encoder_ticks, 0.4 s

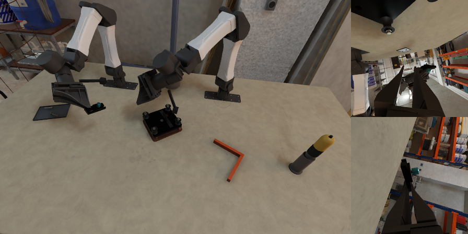R joints -13 -6 133 -15 39 51, 441 -229 184, 74 63 -24, -7 42 90, 8. L joints 43 4 112 9 56 -47, 351 -61 156, 12 -87 -48, 92 -8 38, 25. Camera 841 160 618, -68 -11 -73, -17 99 1
1903,1975,3567,1878,2495,2631,8,2533,2094,3324,2149,2687,1515,25

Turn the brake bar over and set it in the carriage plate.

2004,1918,3651,1764,2433,2776,0,2509,2023,3434,2019,2608,1407,28
